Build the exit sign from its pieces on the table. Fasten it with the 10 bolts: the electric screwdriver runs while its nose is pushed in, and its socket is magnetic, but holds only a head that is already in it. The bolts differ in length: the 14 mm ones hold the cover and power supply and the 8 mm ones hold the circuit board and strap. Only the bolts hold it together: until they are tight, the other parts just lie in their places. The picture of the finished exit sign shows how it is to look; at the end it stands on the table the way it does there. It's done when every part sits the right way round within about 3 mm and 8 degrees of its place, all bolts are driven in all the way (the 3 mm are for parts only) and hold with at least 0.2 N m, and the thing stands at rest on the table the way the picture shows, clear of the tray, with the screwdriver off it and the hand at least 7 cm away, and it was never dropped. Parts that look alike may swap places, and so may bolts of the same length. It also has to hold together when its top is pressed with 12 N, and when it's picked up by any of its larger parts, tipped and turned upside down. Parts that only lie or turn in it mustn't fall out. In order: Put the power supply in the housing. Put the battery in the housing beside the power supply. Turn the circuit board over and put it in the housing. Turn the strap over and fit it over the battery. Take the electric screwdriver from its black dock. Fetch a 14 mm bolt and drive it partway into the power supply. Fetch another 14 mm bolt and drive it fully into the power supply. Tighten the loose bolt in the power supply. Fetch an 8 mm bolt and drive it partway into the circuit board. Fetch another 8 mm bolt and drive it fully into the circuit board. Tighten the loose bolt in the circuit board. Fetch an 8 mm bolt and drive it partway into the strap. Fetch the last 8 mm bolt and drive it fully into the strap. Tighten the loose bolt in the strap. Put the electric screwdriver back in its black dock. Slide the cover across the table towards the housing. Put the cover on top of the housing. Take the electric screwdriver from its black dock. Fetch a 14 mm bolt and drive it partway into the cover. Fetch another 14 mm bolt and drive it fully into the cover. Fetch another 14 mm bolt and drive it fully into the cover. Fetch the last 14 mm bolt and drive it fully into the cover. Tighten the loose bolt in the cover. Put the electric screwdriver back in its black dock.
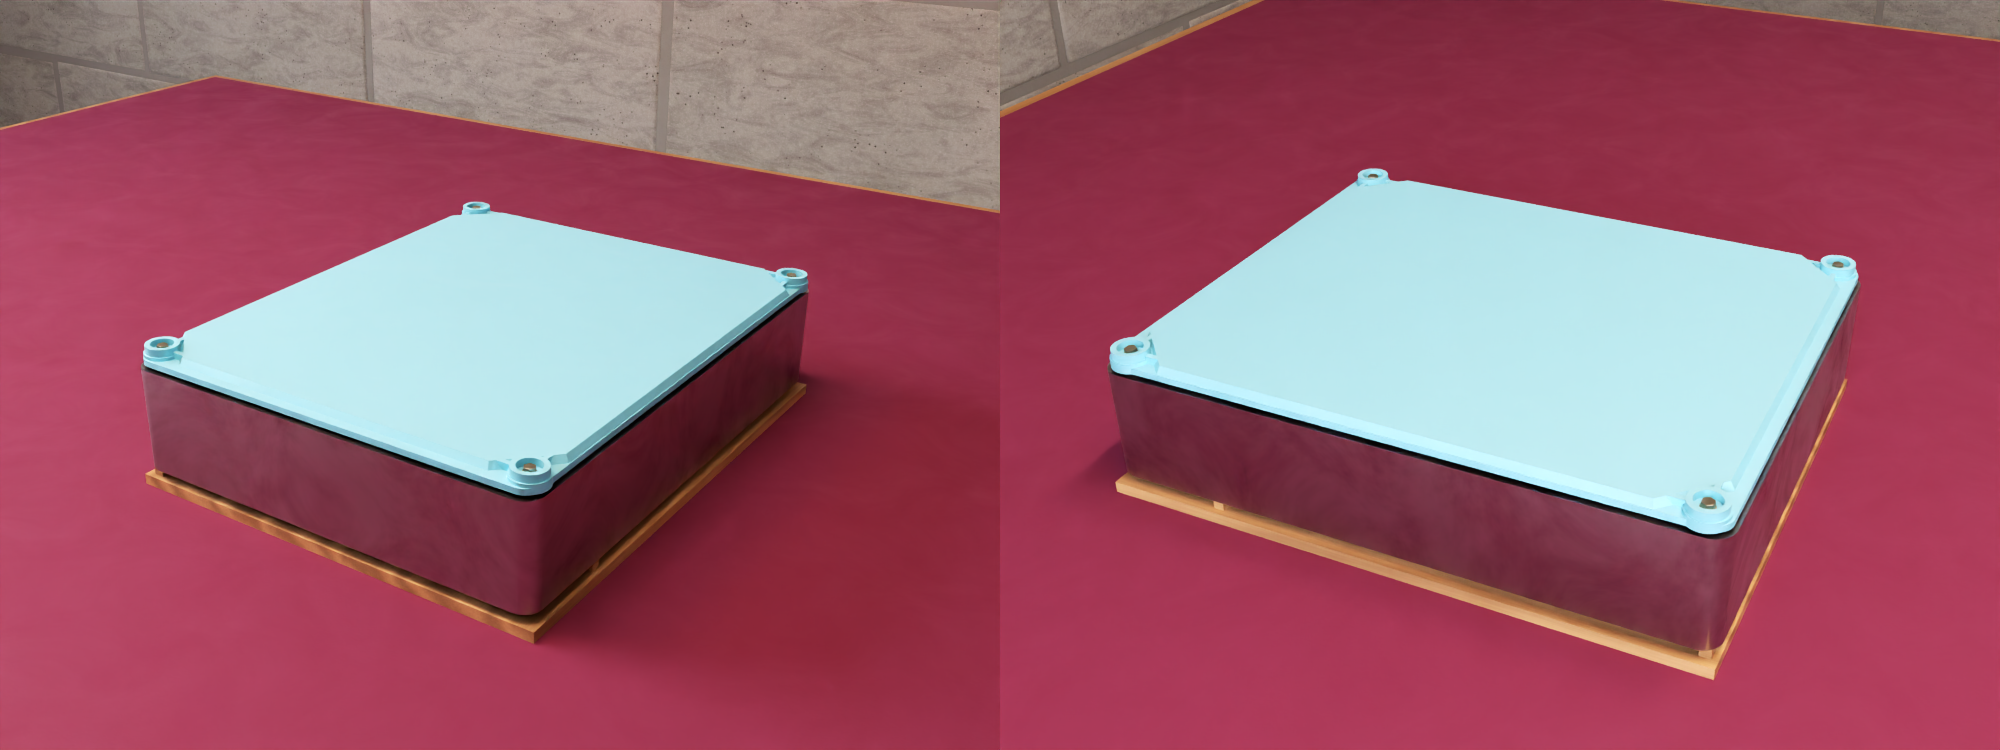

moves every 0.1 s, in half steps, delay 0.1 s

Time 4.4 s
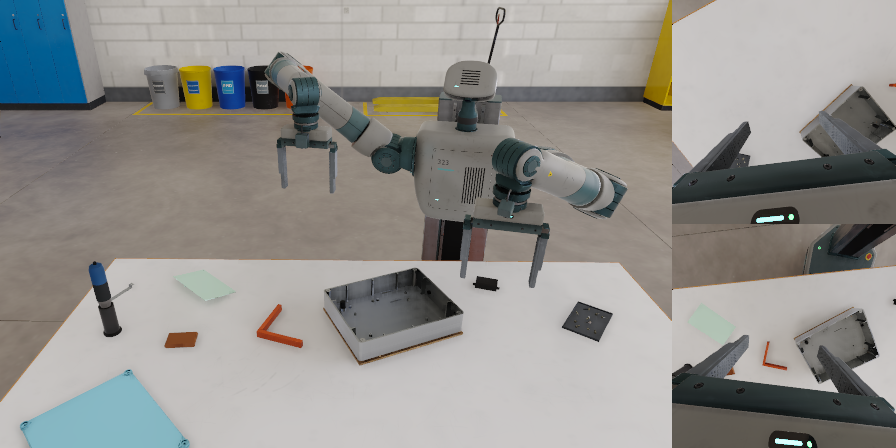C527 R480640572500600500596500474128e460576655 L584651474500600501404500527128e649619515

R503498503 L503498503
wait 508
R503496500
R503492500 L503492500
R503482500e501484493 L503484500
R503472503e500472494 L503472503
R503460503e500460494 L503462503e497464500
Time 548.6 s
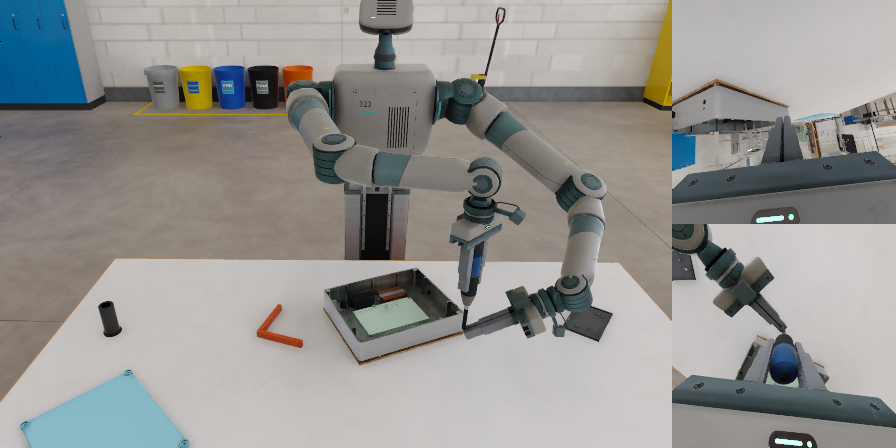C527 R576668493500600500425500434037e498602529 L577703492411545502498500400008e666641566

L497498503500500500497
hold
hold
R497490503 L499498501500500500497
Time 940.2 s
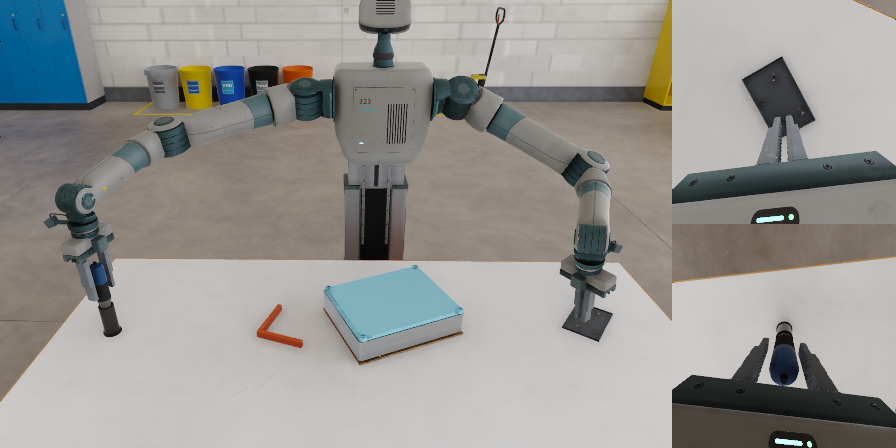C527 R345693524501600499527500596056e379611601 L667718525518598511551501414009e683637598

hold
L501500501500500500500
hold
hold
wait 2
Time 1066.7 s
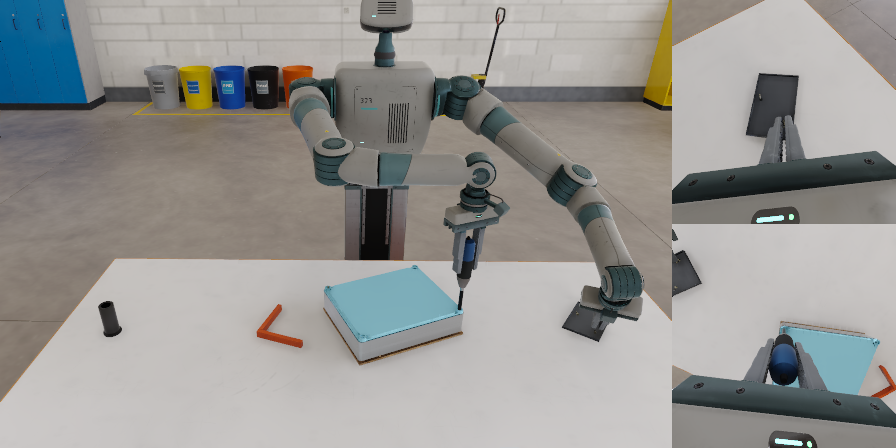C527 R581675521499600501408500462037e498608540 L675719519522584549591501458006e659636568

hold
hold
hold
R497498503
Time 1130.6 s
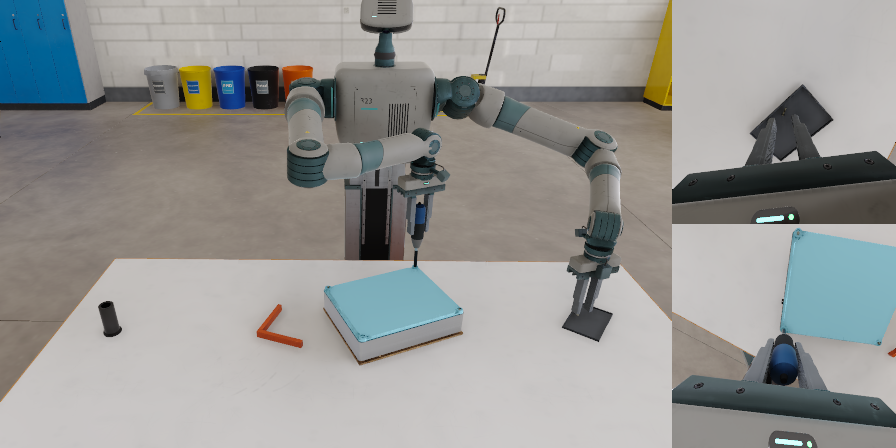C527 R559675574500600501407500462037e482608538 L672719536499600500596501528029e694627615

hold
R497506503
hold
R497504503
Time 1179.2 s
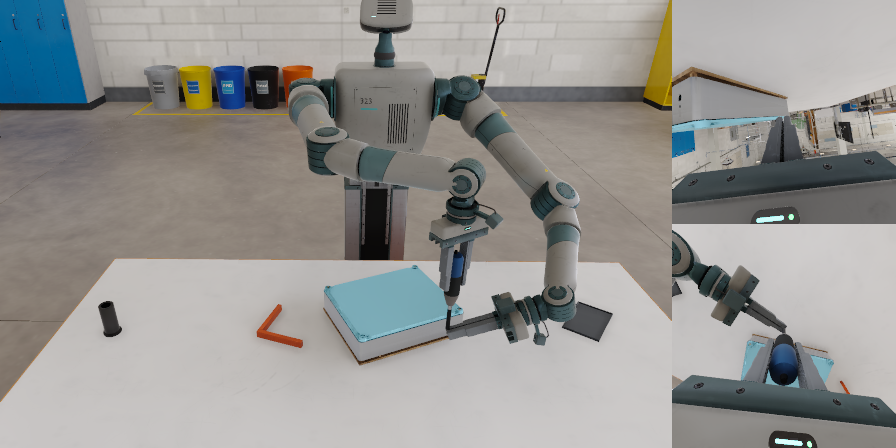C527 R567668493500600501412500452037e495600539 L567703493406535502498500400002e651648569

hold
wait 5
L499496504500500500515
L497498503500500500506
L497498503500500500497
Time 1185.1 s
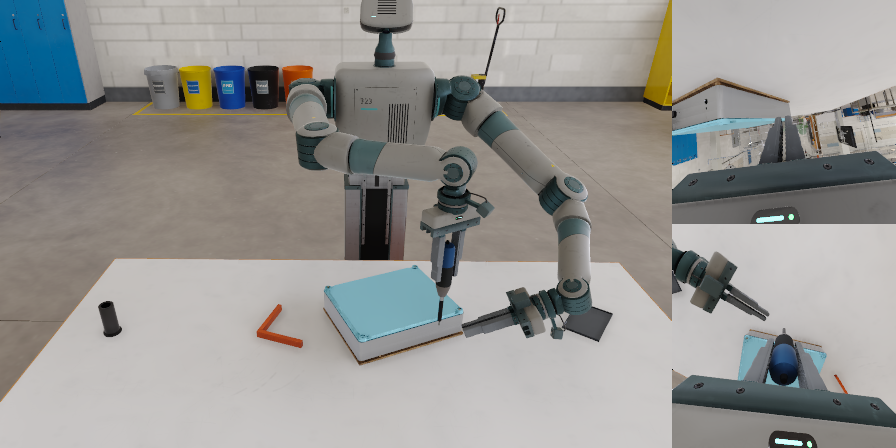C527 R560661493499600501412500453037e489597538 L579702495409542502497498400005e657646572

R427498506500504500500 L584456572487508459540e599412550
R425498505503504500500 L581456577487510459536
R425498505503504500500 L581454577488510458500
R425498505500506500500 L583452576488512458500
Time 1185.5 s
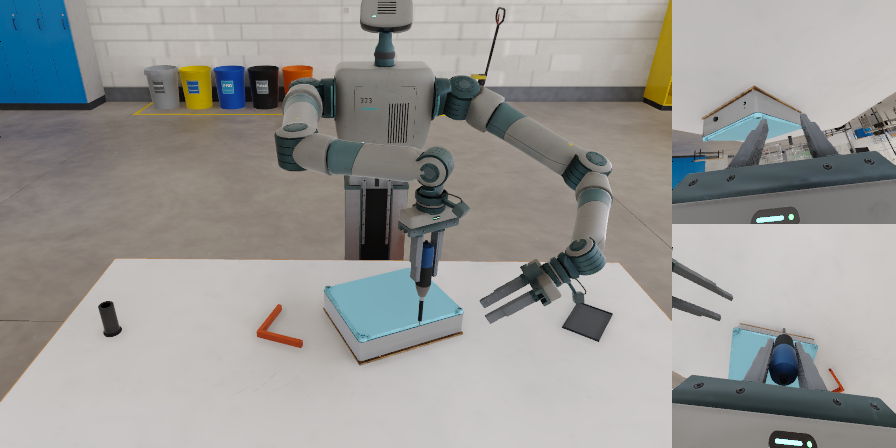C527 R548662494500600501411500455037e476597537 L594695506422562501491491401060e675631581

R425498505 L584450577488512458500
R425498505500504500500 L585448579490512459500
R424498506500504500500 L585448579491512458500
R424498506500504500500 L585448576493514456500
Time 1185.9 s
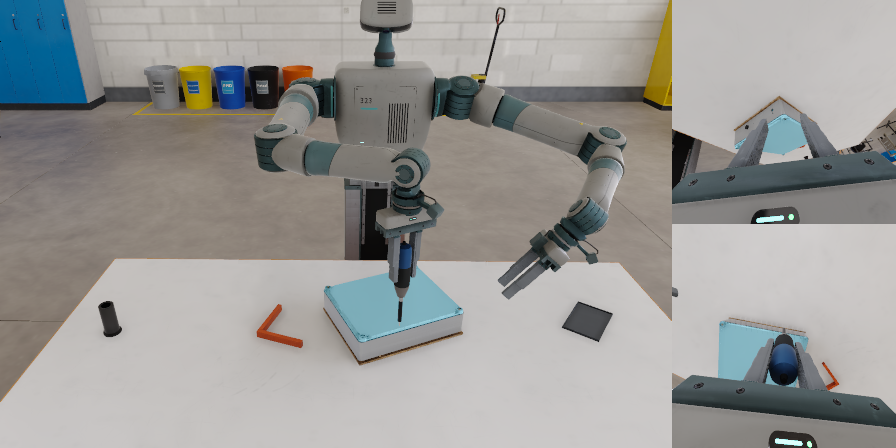C527 R536662494500600501409500458037e464598538 L608687519439580501483488402060e687617592

R424500506500504500500 L585448576493514456500
R424500506501504501500 L585448576494514458500
R431500505501504501500 L585446579494514458500
R439498505500504500500 L585444579495516456500
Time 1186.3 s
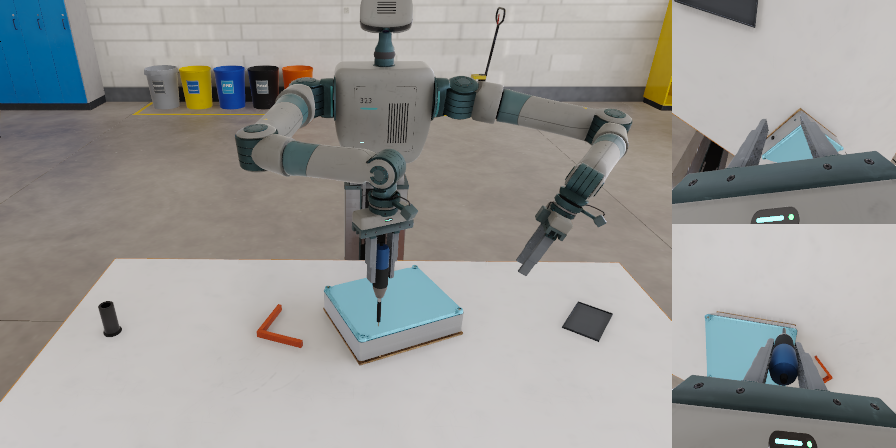C527 R523663495499600501408500460037e453598540 L622679532461592500473489405060e694607602

R452500506 L587442577497516458500
R465504504500502500500 L585442576498516456500
R479508504 L578448569498512462500
R490508501 L567456558500512466500
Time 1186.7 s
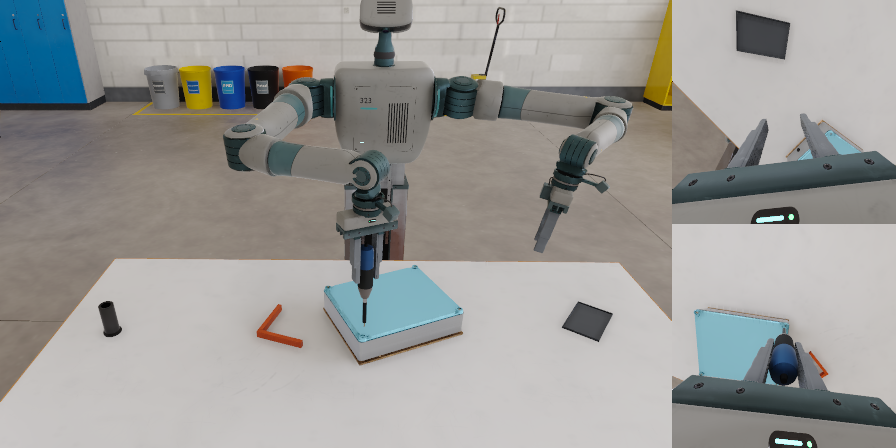C527 R516664495500600501408500461037e445599542 L637669545485599500462494408060e698600612

R496506501 L548468542501508476500
R499504501 L531476528503506483500
R497504500 L516486515501504490500
L509490508
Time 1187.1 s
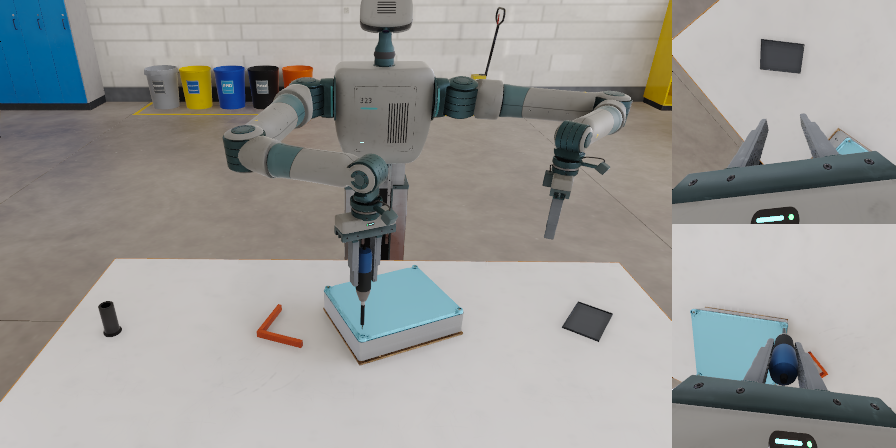C527 R515666495499600502408500462037e445600542 L645665552498600500458499409060e700598618

hold
hold
hold
hold
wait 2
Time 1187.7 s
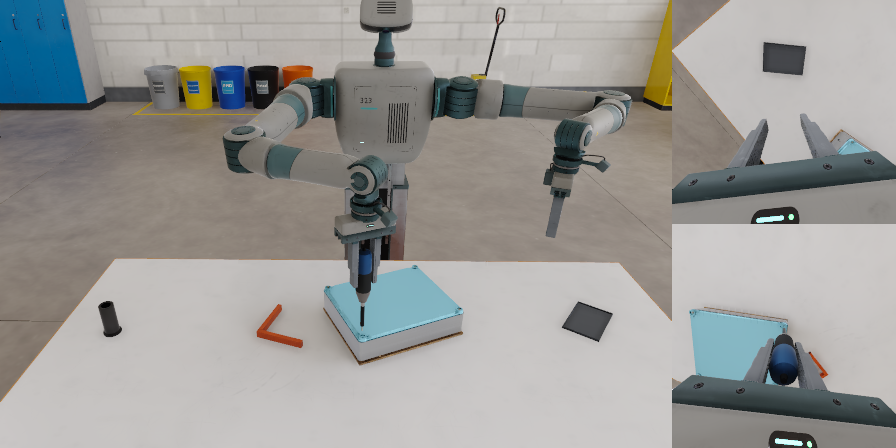C527 R515666495499600502408500461037e445600542 L646664552499600500457500410060e700597618

hold
hold
hold
hold
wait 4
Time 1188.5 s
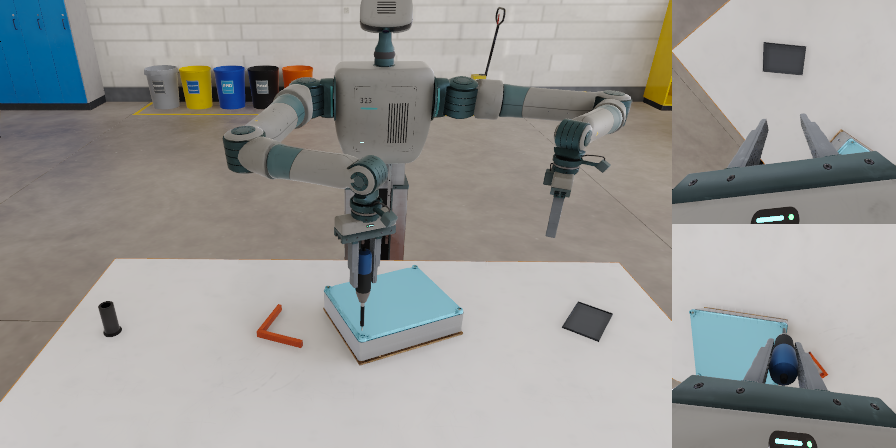C527 R515666495499600502408500462037e445600542 L646664552499600500457500410060e700597618

hold
hold
hold
hold
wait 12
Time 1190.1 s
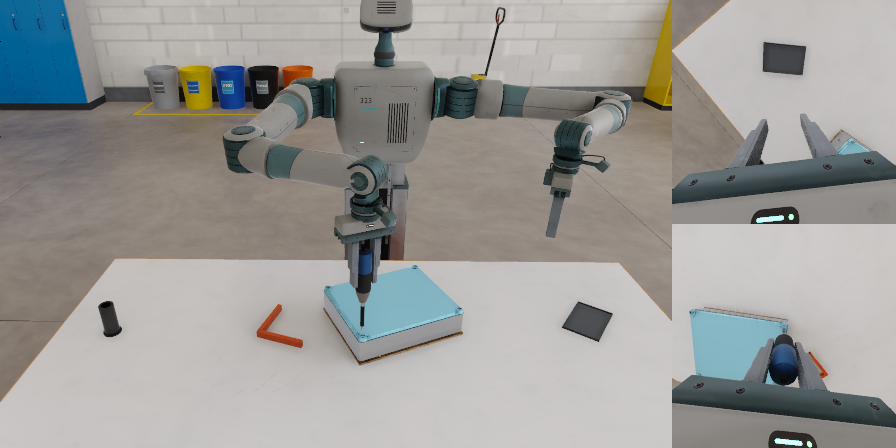C527 R515666495499600502408500462037e445600542 L646664552499600500457500410060e700597618

hold
hold
hold
hold
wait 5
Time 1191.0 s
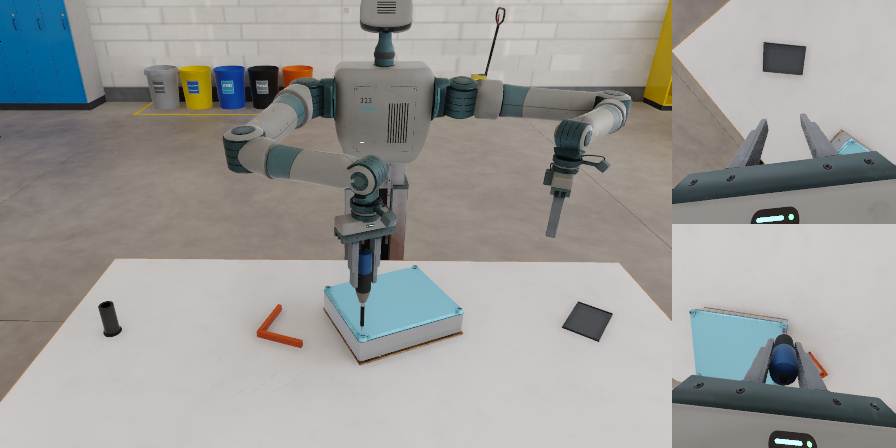C527 R515666495499600502408500462037e445600542 L646664552499600500457500410060e700597618

hold
hold
hold
hold
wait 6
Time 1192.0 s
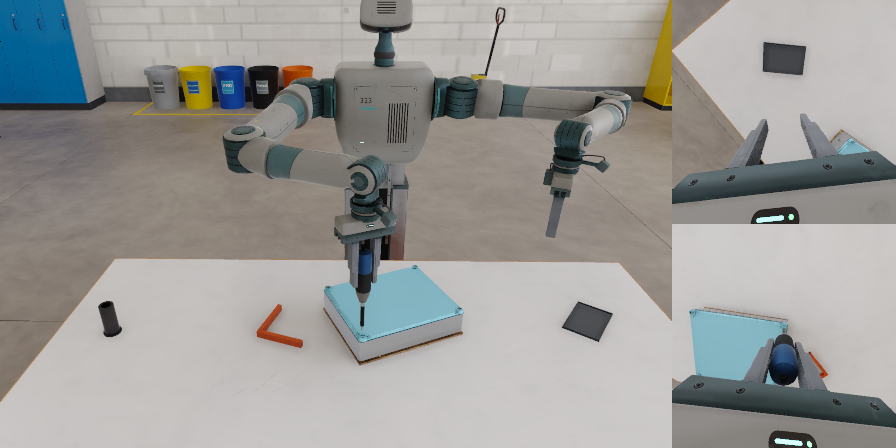C527 R515666495499600502408500462037e445600542 L646664552499600500457500410060e700597618

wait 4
R499500501
R499506501
R499512499
R499512499
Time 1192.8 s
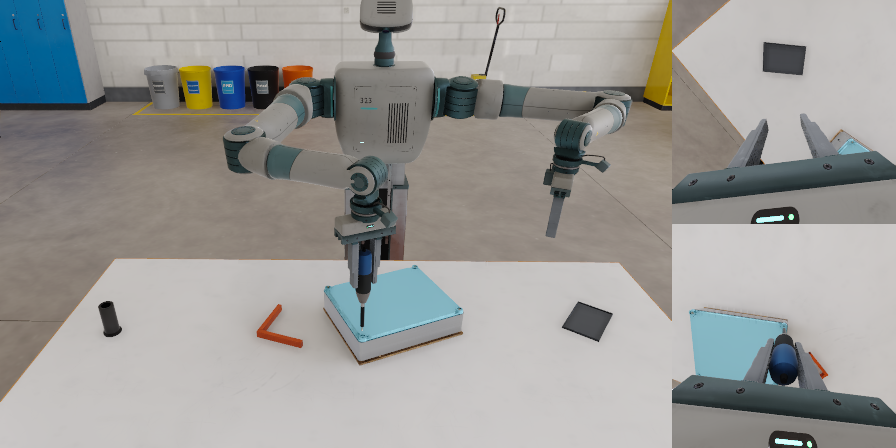C527 R515667495499600502408500462037e445601542 L646664552499600500457500410060e700597618

R499510499
R497508500
R499506501
R499504501
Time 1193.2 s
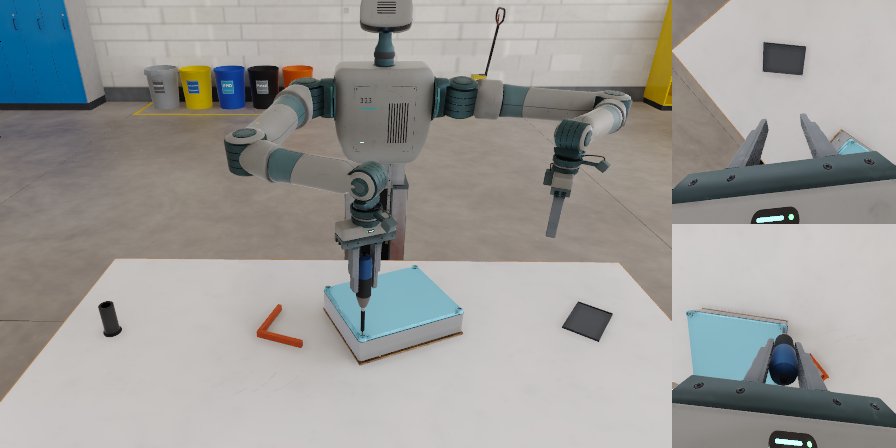C527 R515670494499600502408500461037e445602542 L646664552499600500457500410060e700597618

hold
R497500503
hold
R499498504
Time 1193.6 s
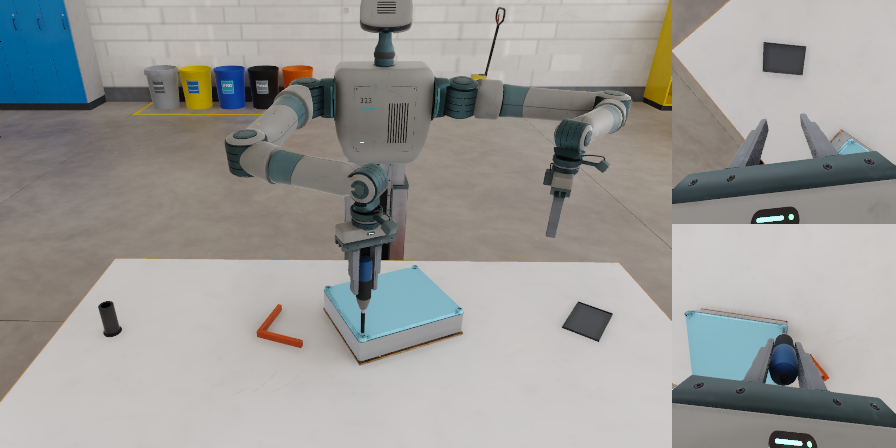C527 R515671494499600502408500461037e446603542 L646664552499600500457500410060e700597618

hold
R499498501
hold
R497498503
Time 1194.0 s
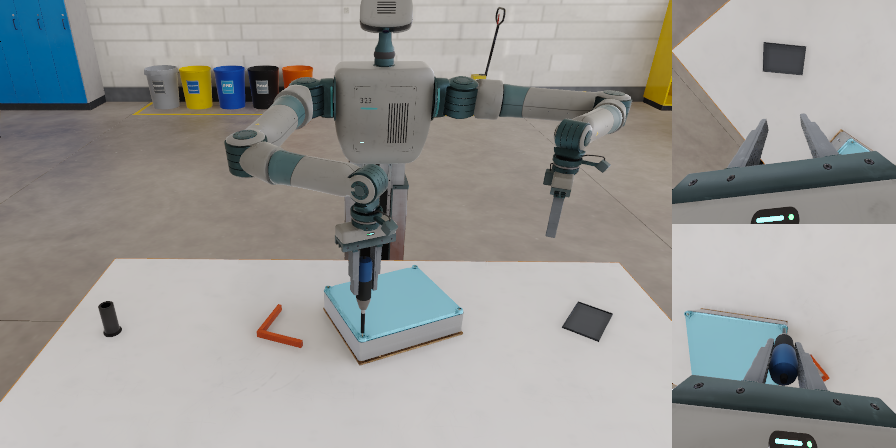C527 R515671494499600502408500461037e446603542 L646664552499600500457500410060e700597618

R497496506
hold
hold
R500496503
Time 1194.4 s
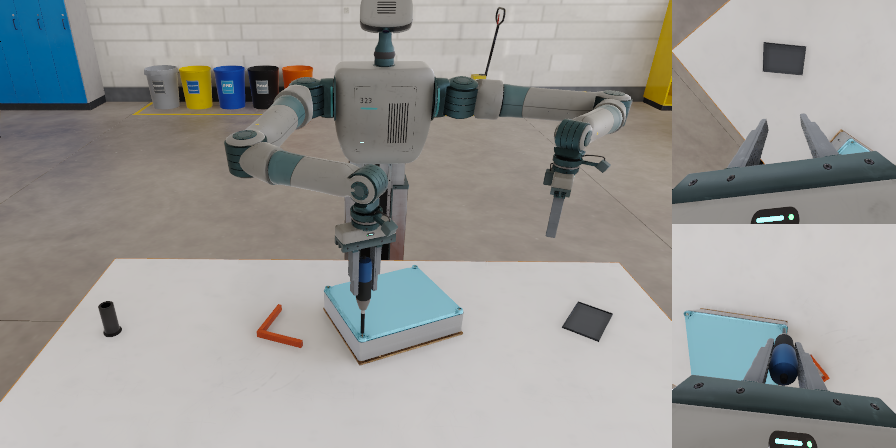C527 R515671494499600501408500461037e445603542 L646664552499600500457500410060e700597618

hold
R501496501
R499496499
hold
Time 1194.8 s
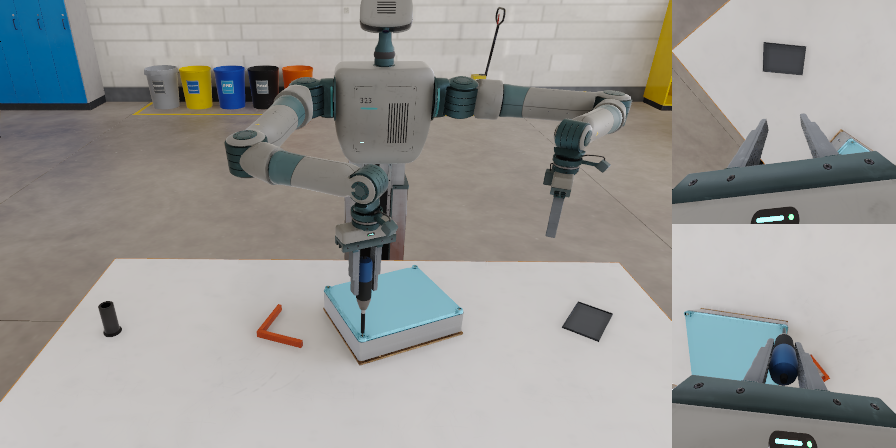C527 R515671494499600502408500461037e446603542 L646664552499600500457500410060e700597618

hold
R494496503
hold
R494496506
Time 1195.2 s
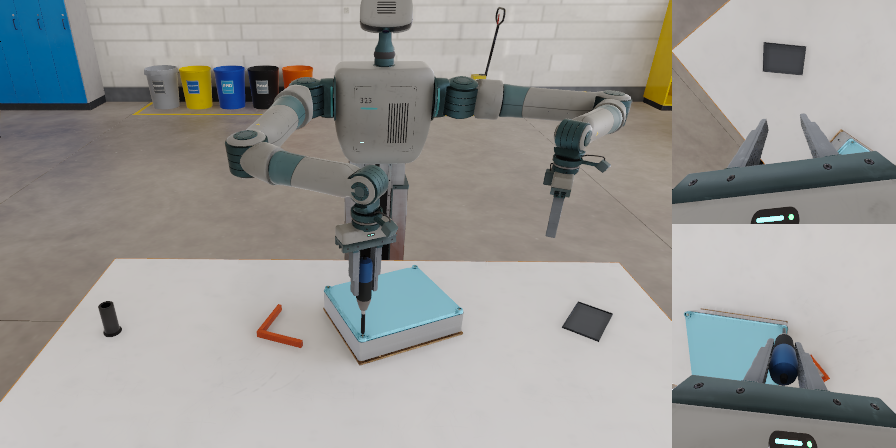C527 R515671494499600502408500462037e446603542 L646664552499600500457500410060e700597618

R497496506
hold
R500496503
hold
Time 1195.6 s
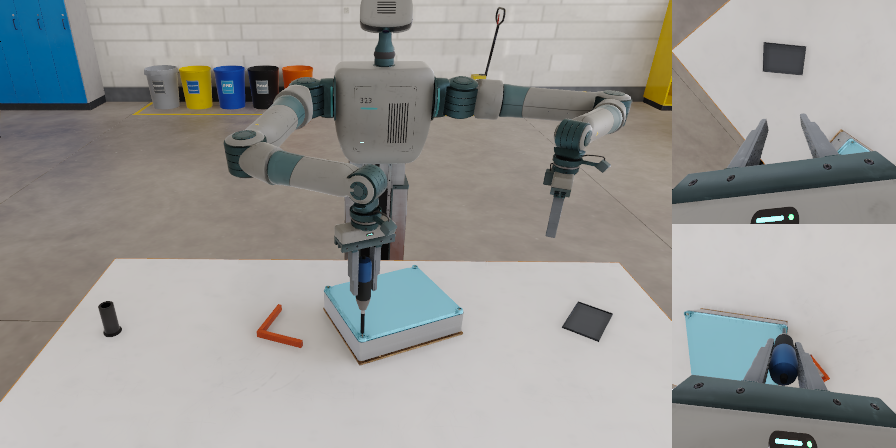C527 R515671494500600501408500462037e445603542 L646664552499600500457500410060e700597618

R500496500
R499496501
hold
hold
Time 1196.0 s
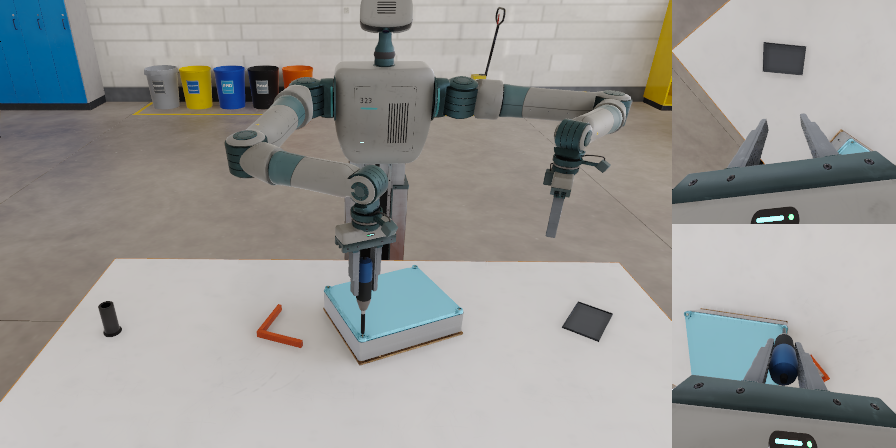C527 R515671494499600502408500462037e446603542 L646664552499600500457500410060e700597618

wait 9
R497498503
hold
R497500503
hold
R497500503
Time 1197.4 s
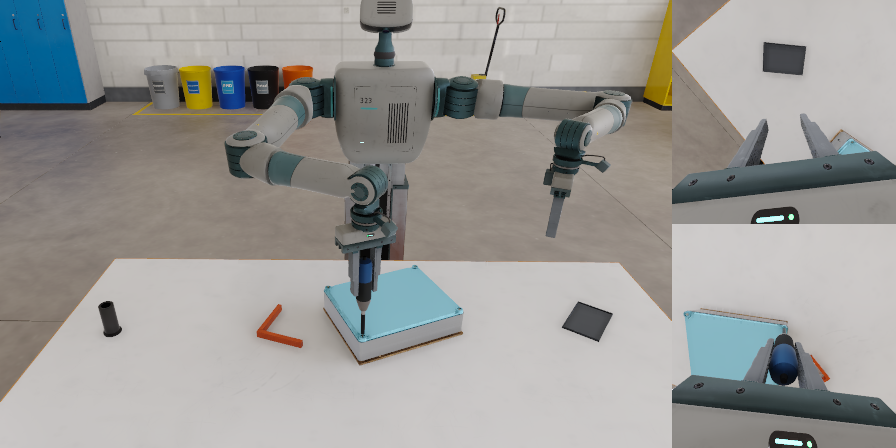C527 R515672494499600502408500462037e445603542 L646664552499600500457500410060e700597618

R497500503
R497502503
hold
R499502501
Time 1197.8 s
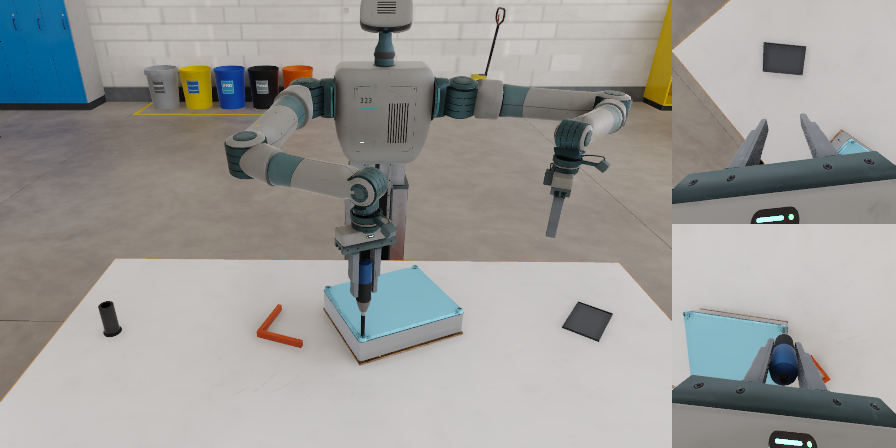C527 R515673494500600502408500462037e445604542 L646664552499600500457500410060e700597618

hold
R499500501
hold
hold
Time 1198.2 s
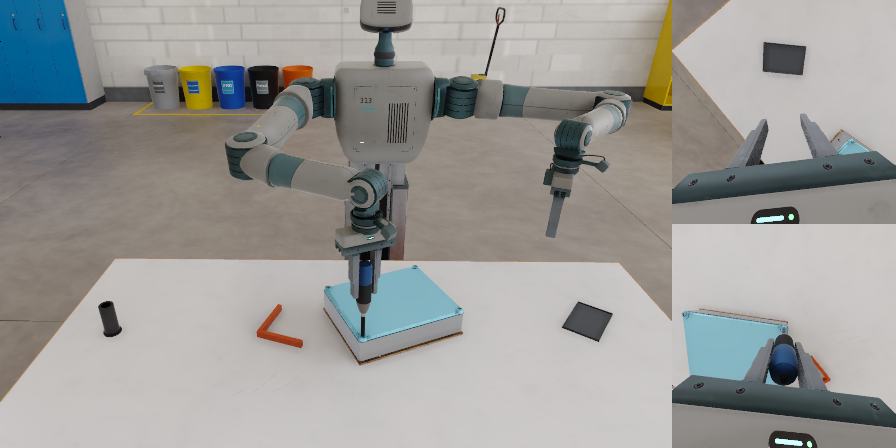C527 R515673494499600502408500462037e446604542 L646664552499600500457500410060e700597618

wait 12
R497504503
R499510501
R499512501
hold
L499498501
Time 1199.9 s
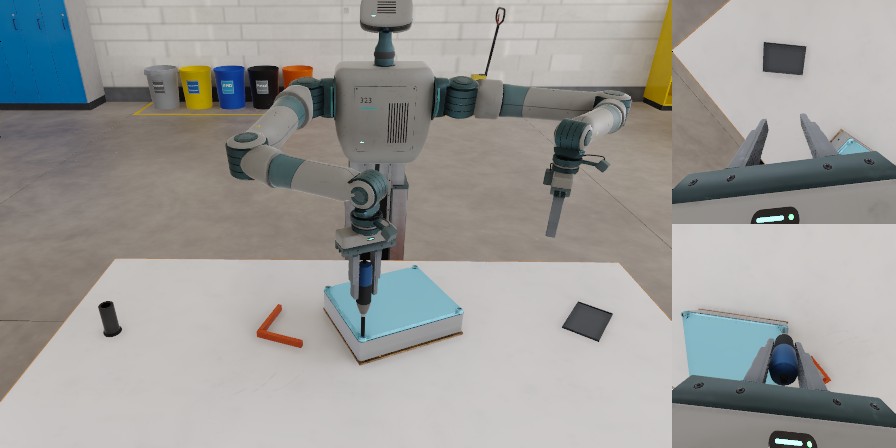C527 R515674494499600502408500462037e446605542 L646664552499600500457500410060e700597618

hold
hold
hold
hold
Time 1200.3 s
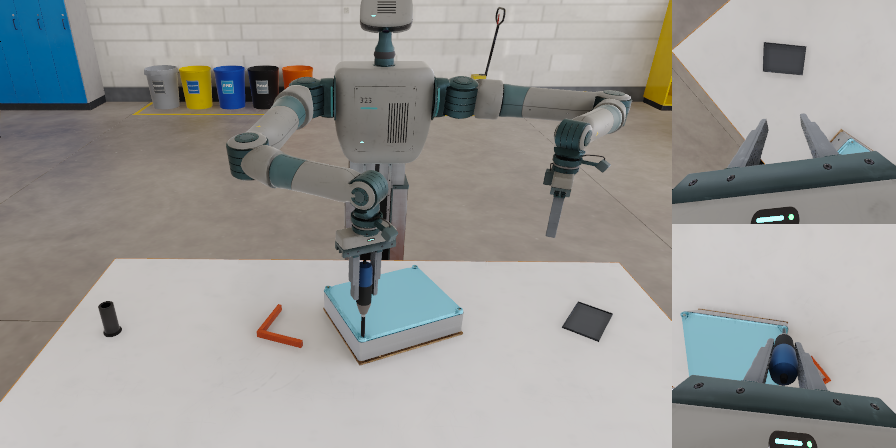C527 R515674494499600502408500462037e446605542 L646664552499600500457500410060e700597618

hold
hold
hold
hold
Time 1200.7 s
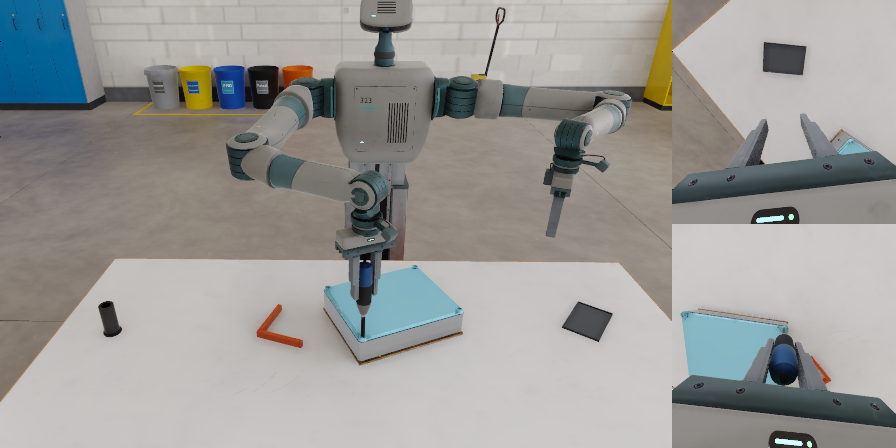C527 R515674494499600502408500462037e446605542 L646664552499600500457500410060e700597618

hold
hold
hold
hold
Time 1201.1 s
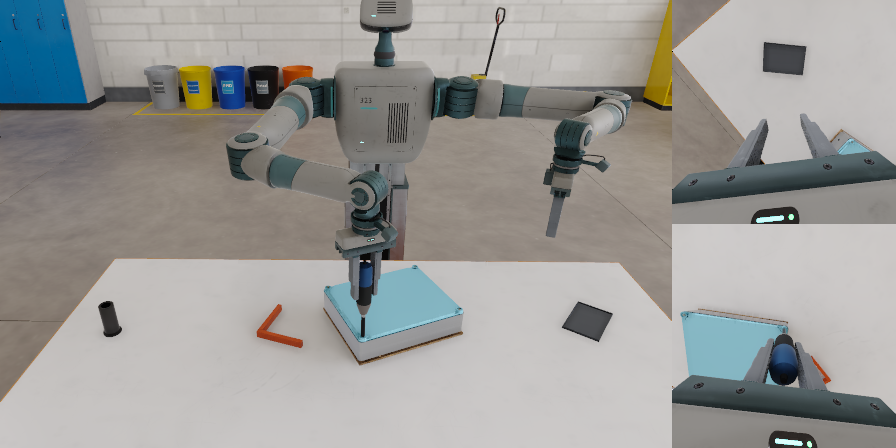C527 R515674494499600502408500462037e446605542 L646664552499600500457500410060e700597618

hold
hold
hold
hold
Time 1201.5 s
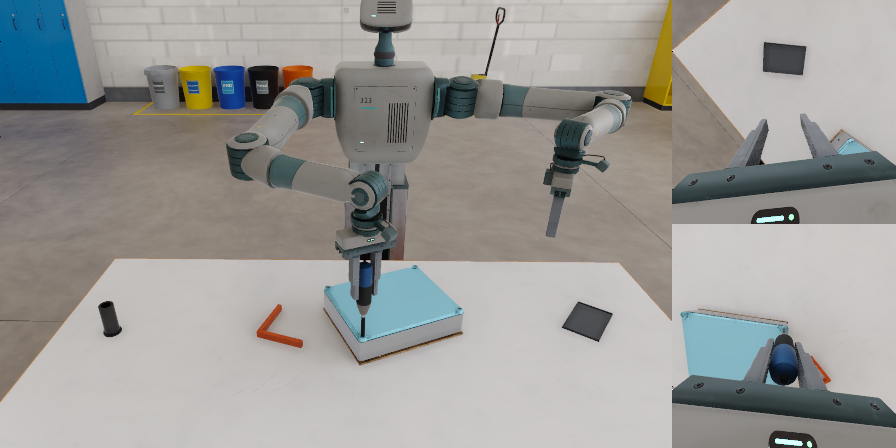C527 R515674494499600502408500462037e446605542 L646664552499600500457500410060e700597618

hold
hold
hold
hold
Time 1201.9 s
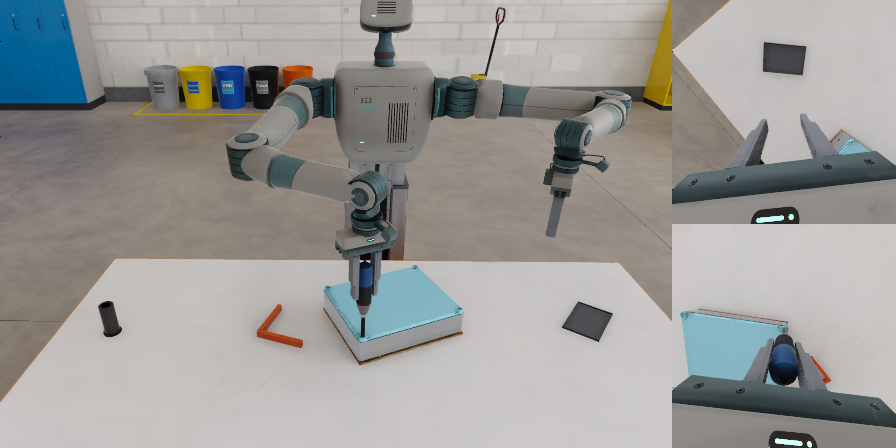C527 R515675494499600502408500462037e446605542 L646664552499600500457500410060e700597618

hold
hold
hold
hold
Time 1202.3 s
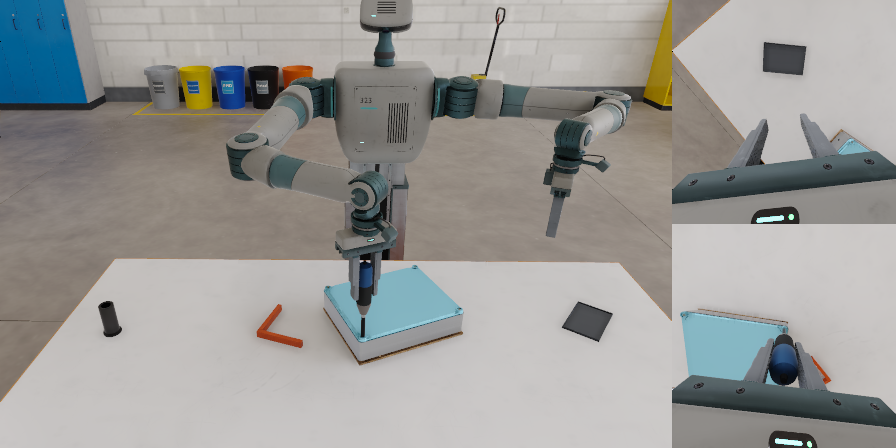C527 R515675494499600502408500462037e446605542 L646664552499600500457500410060e700597618

hold
R497500503
R497498503
R497496503
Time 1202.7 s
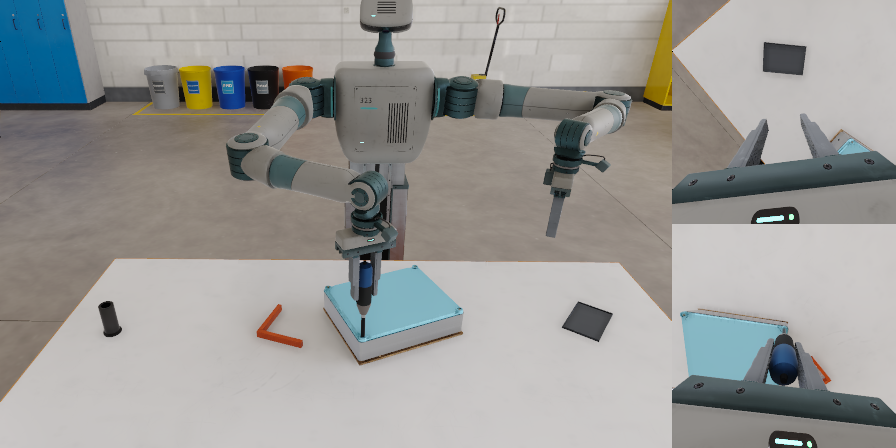C527 R515675494499600502408500462037e446605542 L646664552499600500457500410060e700597618

R497494503
hold
hold
hold
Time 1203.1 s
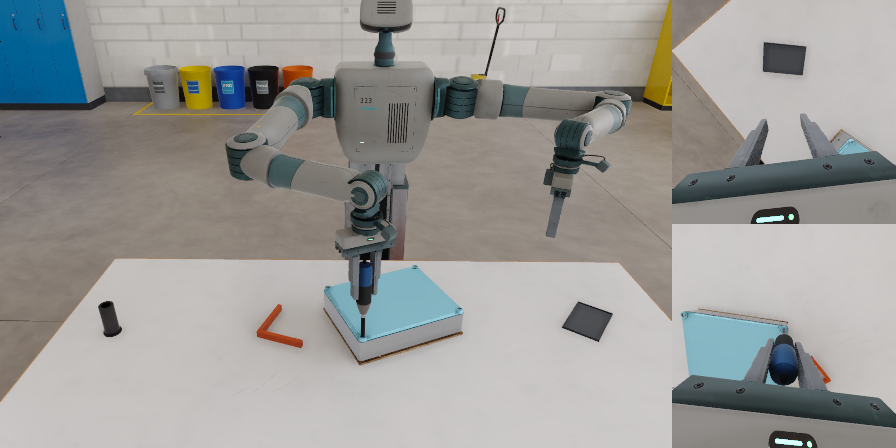C527 R515674494499600502408500461037e446605542 L646664552499600500457500410060e700597618

hold
hold
hold
hold
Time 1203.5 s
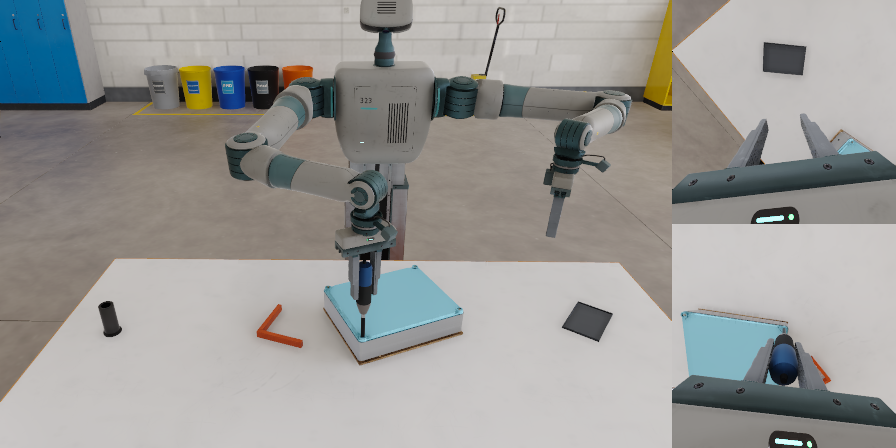C527 R515674494499600502408500462037e446605542 L646664552499600500457500410060e700597618

hold
hold
R497498503
R497502503
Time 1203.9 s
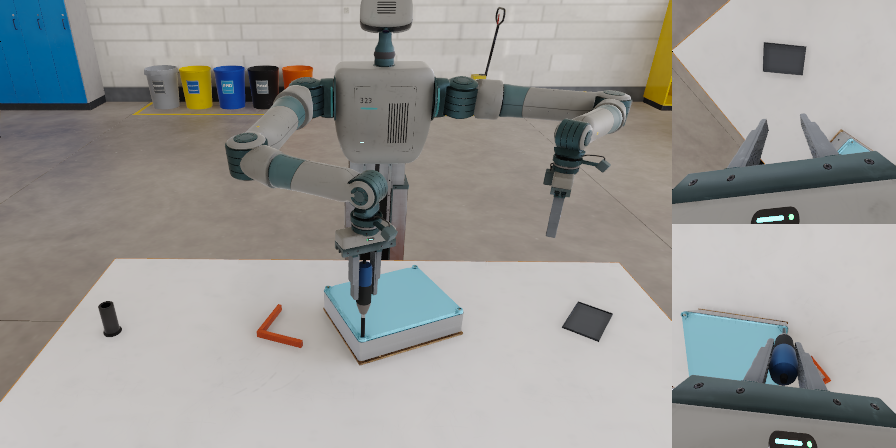C527 R515674494500600502408500462037e446605542 L646664552499600500457500410060e700597618

R497506503
R497510503
hold
hold
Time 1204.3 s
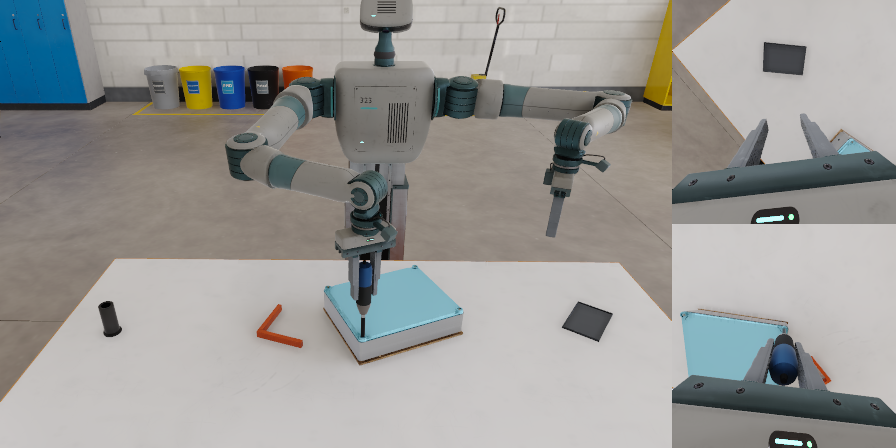C527 R515675494500600501408500462037e446605542 L646664552499600500457500410060e700597618

hold
hold
R497506503
R497508503
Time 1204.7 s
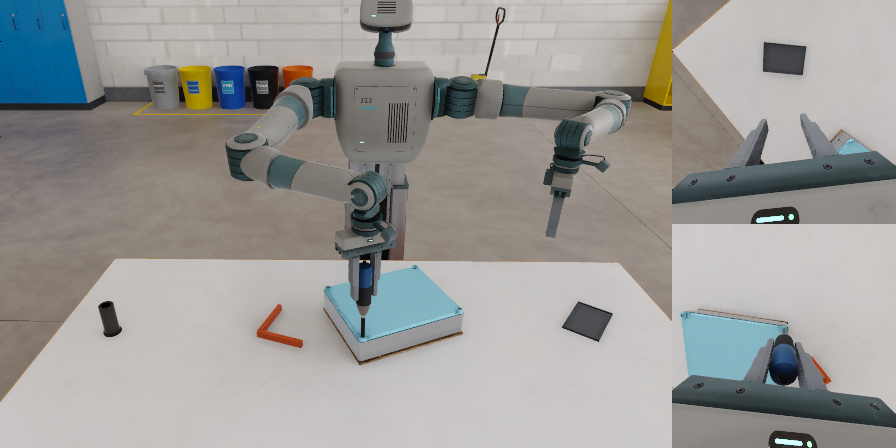C527 R515675494500600502408500462037e446605542 L646664552499600500457500410060e700597618

hold
hold
hold
hold
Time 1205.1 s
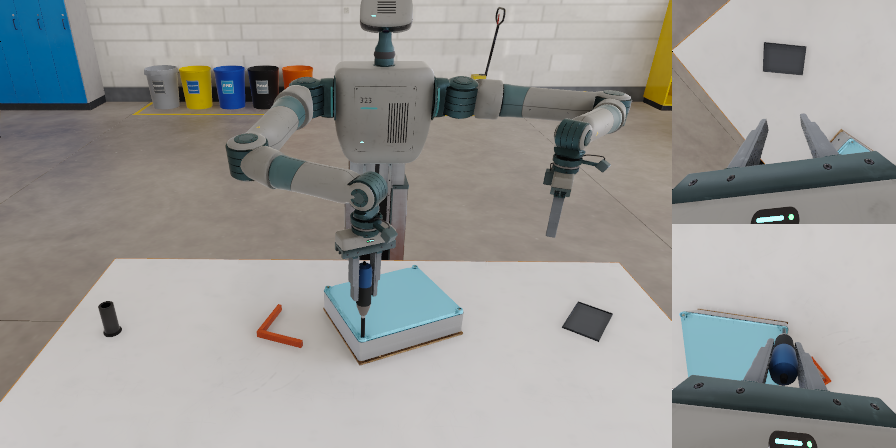C527 R515675494500600502408500462037e446605542 L646664552499600500457500410060e700597618

R497508503
hold
hold
hold
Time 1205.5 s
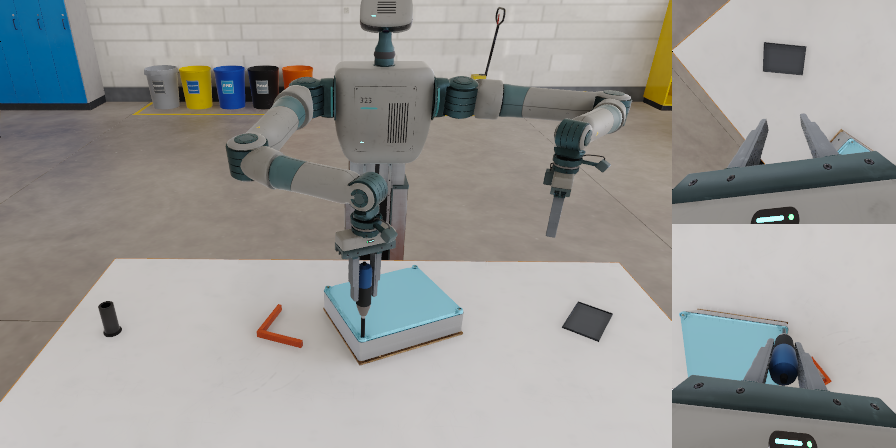C527 R515675494500600502408500462037e446606542 L646664552499600500457500410060e700597618

R497508503
hold
hold
hold
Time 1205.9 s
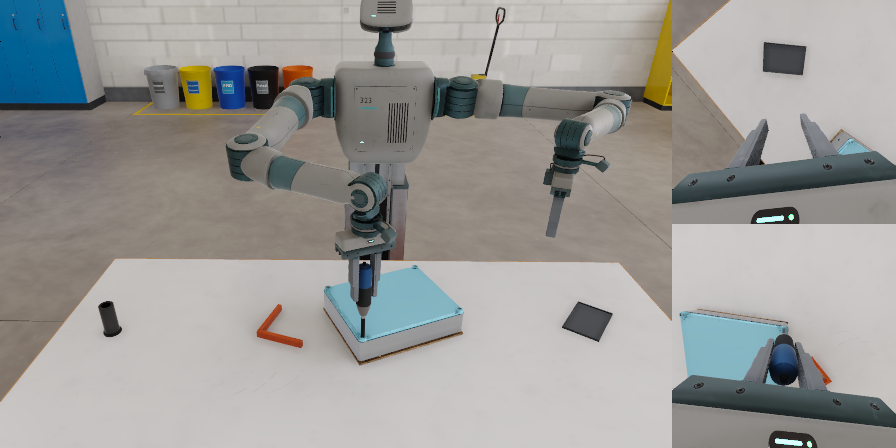C527 R515676494499600502408500462037e446606542 L646664552499600500457500410060e700597618

R497508503
hold
hold
R497508503
